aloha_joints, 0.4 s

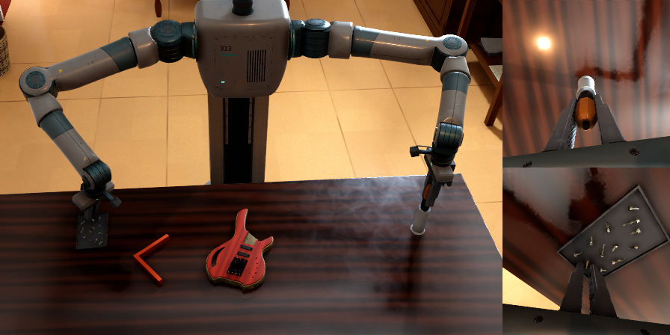R joints 72 72 -101 110 -107 86 -2, 411 -520 24, -25 -24 -94, 70 -72 0, 10. L joints 100 77 -110 98 -90 79 -69, 519 563 153, 0 0 -100, -100 0 0, 28. Torso joints 714. Base. Camera 1805 -134 1547, -72 7 -69, 8 100 3
[1.739, 1.345, -1.927, 1.719, -1.566, 1.377, -1.205, 0.22, 1.262, 1.254, -1.764, 1.912, -1.860, 1.503, -0.043, 0.08, 0.714, 0.000, 0.000, 0.000]

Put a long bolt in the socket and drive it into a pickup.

[1.738, 1.346, -1.927, 1.718, -1.564, 1.374, -1.207, 0.00, 1.250, 1.254, -1.766, 1.905, -1.868, 1.485, -0.036, 0.08, 0.714, 0.000, 0.000, 0.000]
